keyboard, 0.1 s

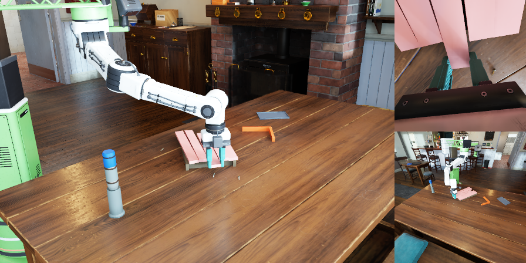R 47 586 1191, 0 100 0, 99 0 16, 34. Base. Camera 625, -1 36 93, 100 3 0

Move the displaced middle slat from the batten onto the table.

> r2 x34
